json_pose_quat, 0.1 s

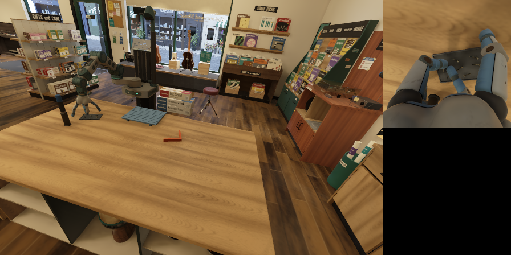R 607 -125 33, -5 -8 -100, 54 84 -10, 3, tips 0 -11 155, 97 0 156, 0 11 155, -97 0 156. Base. Camera 1580 959 695, -84 -16 -51, -24 96 10
{"arm": {"position": [0.607, -0.125, 0.033], "rotation": [0.014, -0.282, -0.958, 0.048], "gripper": 0.003, "thumb": [0.000, -0.011, 0.155], "index": [0.097, 0.000, 0.156], "middle": [0.000, 0.011, 0.155], "ring": [-0.097, 0.000, 0.156]}, "base": [0.000, 0.000, 0.000]}

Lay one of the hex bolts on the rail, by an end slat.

{"arm": {"position": [0.607, -0.116, 0.054], "rotation": [0.012, -0.303, -0.952, 0.047], "gripper": 0.000, "thumb": [0.000, -0.007, 0.153], "middle": [0.000, 0.003, 0.151], "ring": [-0.098, 0.000, 0.155]}}
